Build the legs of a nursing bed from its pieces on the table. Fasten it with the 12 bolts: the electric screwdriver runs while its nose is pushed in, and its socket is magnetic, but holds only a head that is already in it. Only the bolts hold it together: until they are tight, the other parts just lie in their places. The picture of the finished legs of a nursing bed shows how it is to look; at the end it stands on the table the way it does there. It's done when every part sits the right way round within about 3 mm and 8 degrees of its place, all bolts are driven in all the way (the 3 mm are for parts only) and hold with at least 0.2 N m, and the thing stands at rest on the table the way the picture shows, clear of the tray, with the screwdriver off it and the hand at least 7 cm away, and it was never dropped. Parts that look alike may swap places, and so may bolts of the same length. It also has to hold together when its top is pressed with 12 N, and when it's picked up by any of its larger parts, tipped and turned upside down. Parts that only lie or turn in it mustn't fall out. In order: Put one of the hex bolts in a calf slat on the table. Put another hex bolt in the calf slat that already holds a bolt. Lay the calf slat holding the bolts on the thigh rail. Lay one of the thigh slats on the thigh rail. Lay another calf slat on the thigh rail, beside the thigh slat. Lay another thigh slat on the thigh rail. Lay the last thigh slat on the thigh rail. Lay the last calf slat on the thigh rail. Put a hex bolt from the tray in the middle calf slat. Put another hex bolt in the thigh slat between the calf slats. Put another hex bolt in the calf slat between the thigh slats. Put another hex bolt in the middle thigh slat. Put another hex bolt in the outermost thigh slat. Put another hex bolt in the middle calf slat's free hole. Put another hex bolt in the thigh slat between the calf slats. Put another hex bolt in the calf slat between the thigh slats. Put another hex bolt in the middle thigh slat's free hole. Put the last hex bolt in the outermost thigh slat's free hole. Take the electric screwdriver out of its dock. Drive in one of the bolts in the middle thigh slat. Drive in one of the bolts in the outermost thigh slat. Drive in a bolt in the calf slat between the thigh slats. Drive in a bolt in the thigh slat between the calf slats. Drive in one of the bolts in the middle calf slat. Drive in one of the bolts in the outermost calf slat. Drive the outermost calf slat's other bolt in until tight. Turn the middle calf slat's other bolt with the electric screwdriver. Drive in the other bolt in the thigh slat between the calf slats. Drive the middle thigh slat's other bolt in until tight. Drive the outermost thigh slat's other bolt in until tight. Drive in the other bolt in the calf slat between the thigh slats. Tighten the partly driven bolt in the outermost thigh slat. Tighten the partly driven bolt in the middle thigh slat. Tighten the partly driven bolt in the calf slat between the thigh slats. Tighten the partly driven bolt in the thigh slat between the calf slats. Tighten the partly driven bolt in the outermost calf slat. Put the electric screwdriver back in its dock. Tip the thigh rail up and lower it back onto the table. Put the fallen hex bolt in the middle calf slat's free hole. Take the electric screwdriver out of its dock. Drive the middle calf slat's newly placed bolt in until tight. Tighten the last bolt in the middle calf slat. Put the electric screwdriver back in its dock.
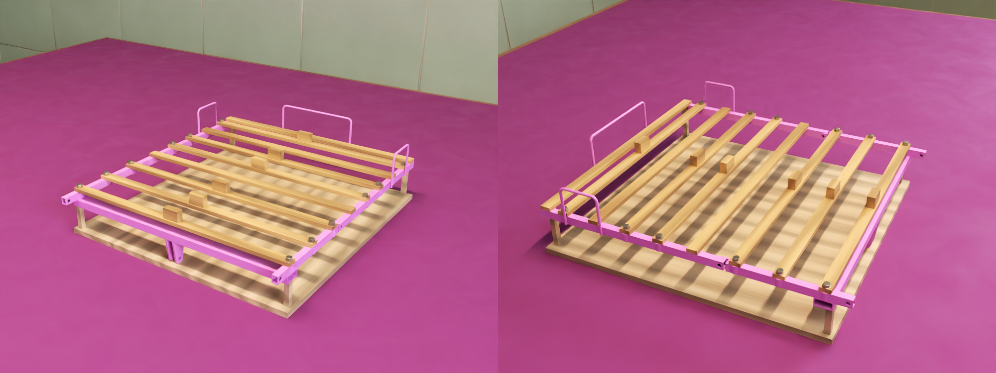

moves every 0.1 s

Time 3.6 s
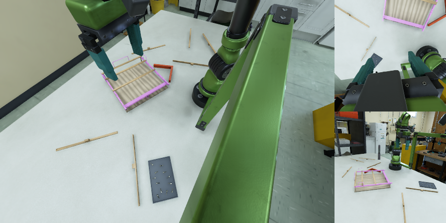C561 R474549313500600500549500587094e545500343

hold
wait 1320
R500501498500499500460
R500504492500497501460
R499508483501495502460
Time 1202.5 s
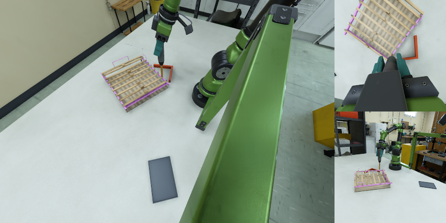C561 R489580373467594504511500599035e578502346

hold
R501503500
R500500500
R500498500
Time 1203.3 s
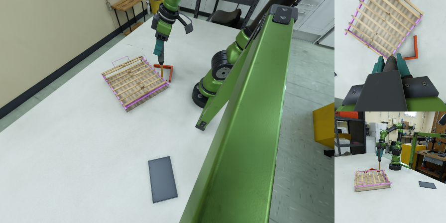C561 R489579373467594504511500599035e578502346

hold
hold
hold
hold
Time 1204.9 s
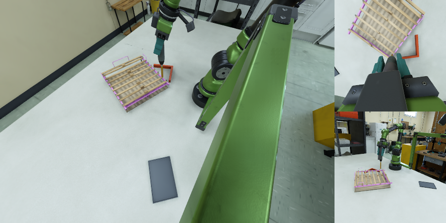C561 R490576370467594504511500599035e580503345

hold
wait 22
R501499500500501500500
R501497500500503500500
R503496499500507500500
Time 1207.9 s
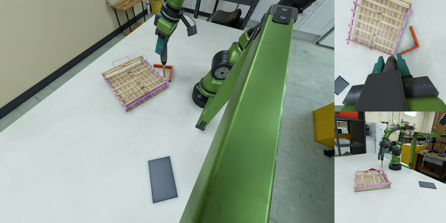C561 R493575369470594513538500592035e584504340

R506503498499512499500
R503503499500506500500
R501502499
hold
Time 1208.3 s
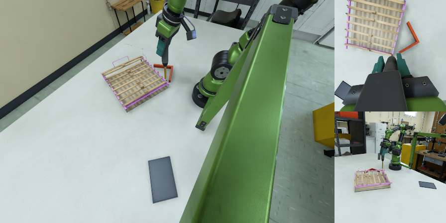C561 R495576368472594516549500587035e584504339

hold
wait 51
R501499498500499500500
R502500497500497500500
R503501496500496500500
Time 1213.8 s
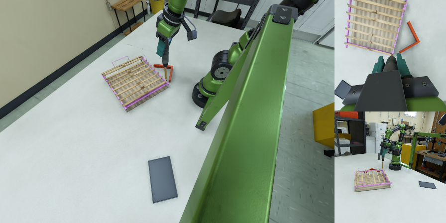C561 R495576368471595516548500588035e585505339

R503502496500496500500
hold
R500501499
R500501500
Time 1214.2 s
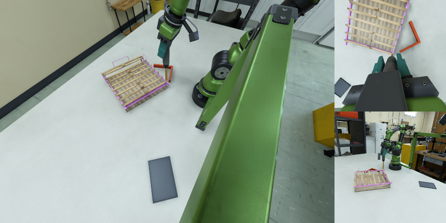C561 R496577366471594515544500590035e586505339

R500502500
R500501500
R500501500
hold
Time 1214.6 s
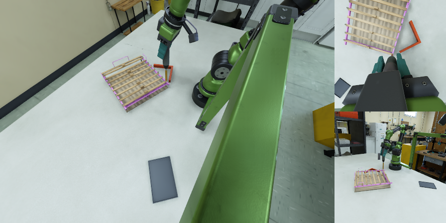C561 R496578366471594515544500590035e586505339

hold
hold
R499499501
hold
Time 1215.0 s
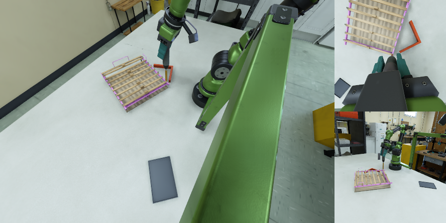C561 R496578366471595515544500590035e585505339

R499499501
R500499500
R501500499
hold
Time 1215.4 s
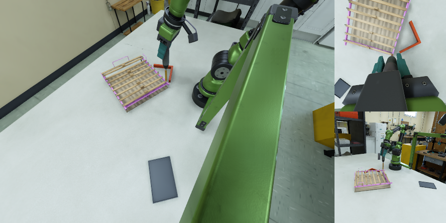C561 R495578367471595515544500590035e585505339

R501500500
hold
hold
hold
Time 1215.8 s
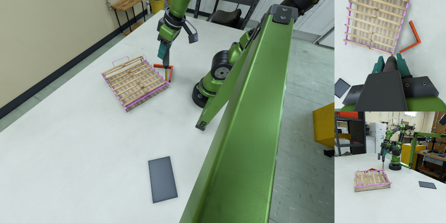C561 R496578367470594514544500590035e586505339

hold
hold
hold
hold
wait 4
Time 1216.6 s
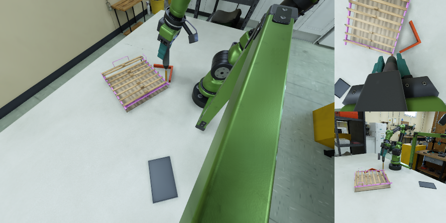C561 R496578367470594514544500590035e586505339

hold
hold
hold
hold
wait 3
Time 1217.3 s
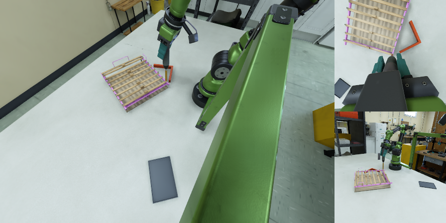C561 R496578367470594514544500590035e586505339

hold
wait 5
R500500500
hold
R500502499
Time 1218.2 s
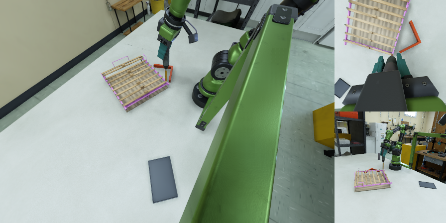C561 R496578367471594514544500590035e585505339

R501503499
R501504499
R501504500
R501505500
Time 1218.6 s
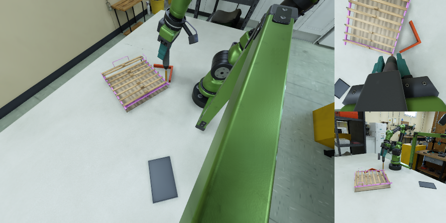C561 R496579366470594515544500590035e586505339

R501506500
hold
R501505500
hold
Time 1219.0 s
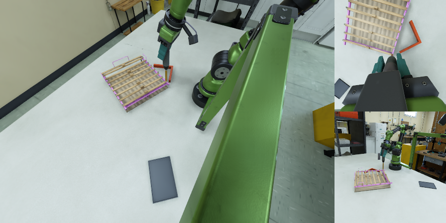C561 R496579367470594515544500590035e585505339

hold
hold
hold
hold
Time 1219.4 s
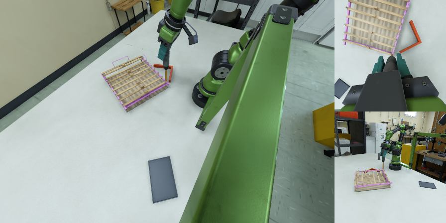C561 R496580367470594515544500590035e585505339

hold
hold
hold
hold
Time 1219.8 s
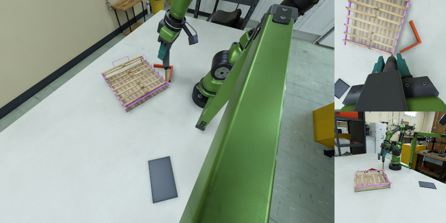C561 R496580367470594515544500590035e585505339

hold
hold
hold
hold
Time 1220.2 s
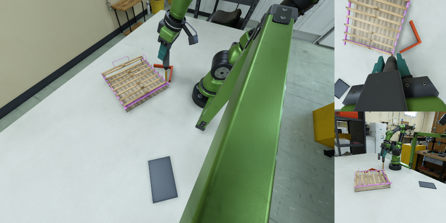C561 R496580367470594515544500590035e585505339

hold
R500502500
R500499500
R500499500
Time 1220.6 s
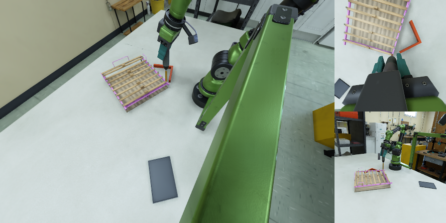C561 R496579367471594515544500590035e585505339

R501500500
hold
hold
hold
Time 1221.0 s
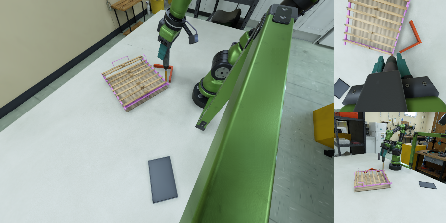C561 R496579367470594515544500590035e586505339

hold
hold
hold
hold
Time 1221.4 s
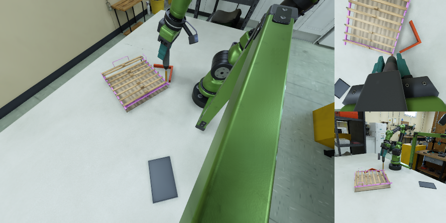C561 R496579367470594515544500590035e586505339

R500500500
R499498500
R499496500
R500493500
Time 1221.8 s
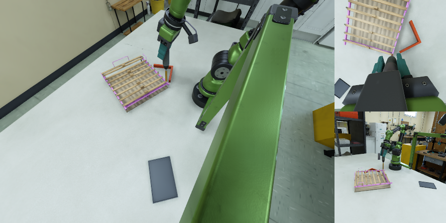C561 R496579367471595514544500590035e585505339

R499492502
R497493505
R496495505
hold
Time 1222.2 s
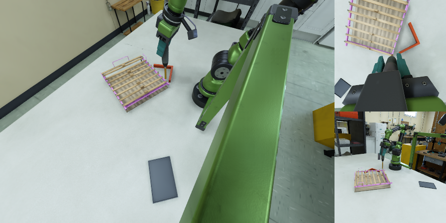C561 R495576368471595514544500590035e585505339

hold
hold
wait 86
R499498502
R496496505500499500500
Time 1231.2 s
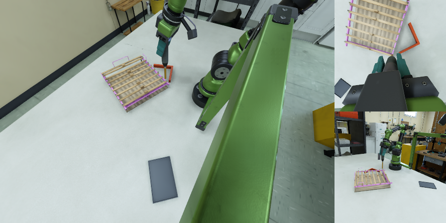C561 R494576368471594514544500590035e584504339

R490494510500498500500
R481493517500496500500
R477495522500496500500
R479500520500497500500
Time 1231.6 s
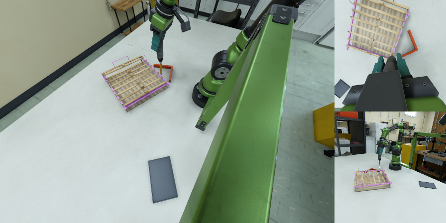C561 R487574375470595513540500592035e576502343

R485503515500498500500
R491505508500498500500
R496503503
R499501501
